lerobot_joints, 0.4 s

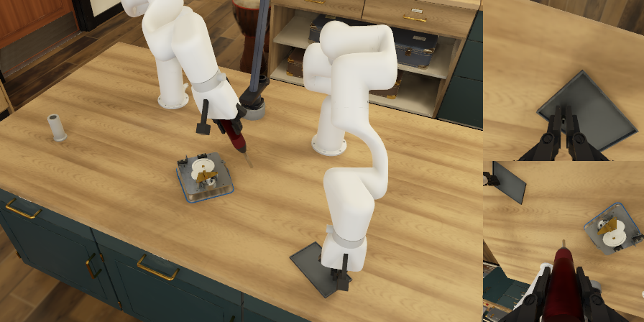R joints 28 28 20 71 11 82 42, 458 131 1064, -23 25 -94, 0 -97 -26, 36. L joints -6 32 -13 108 10 41 -11, 586 505 797, 0 0 -100, 25 -97 0, 6. Camera 1240 533 1739, -67 -31 -68, -43 90 0
{"right_j1.pos": 27.6, "right_j2.pos": 28.0, "right_j3.pos": 20.1, "right_j4.pos": 71.1, "right_j5.pos": 11.1, "right_j6.pos": 81.6, "right_j7.pos": 42.1, "right_grip.pos": 41, "left_j1.pos": -6.4, "left_j2.pos": 31.5, "left_j3.pos": -12.9, "left_j4.pos": 108.4, "left_j5.pos": 10.0, "left_j6.pos": 41.0, "left_j7.pos": -10.7, "left_grip.pos": 7}

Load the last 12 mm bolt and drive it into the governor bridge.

{"right_j1.pos": 27.5, "right_j2.pos": 27.9, "right_j3.pos": 20.2, "right_j4.pos": 70.9, "right_j5.pos": 11.2, "right_j6.pos": 81.7, "right_j7.pos": 42.0, "right_grip.pos": 23, "left_j1.pos": -5.5, "left_j2.pos": 32.6, "left_j3.pos": -12.6, "left_j4.pos": 107.3, "left_j5.pos": 9.9, "left_j6.pos": 41.1, "left_j7.pos": -9.4, "left_grip.pos": 0}
